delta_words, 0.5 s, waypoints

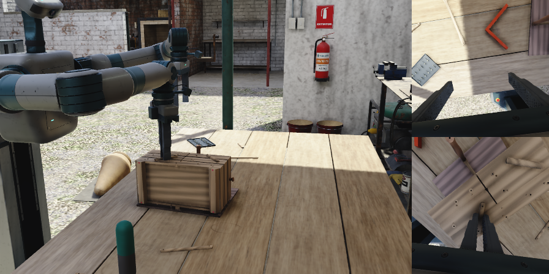R -133 402 1258, 0 100 0, 44 0 -90, 11. L -108 313 1685, 0 100 0, -24 0 -97, 128. Base. Camera 1329, 0 26 96, 100 2 0

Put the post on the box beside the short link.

R right 1 up 1 tipaway 0 open 15 L right 0 B500500500
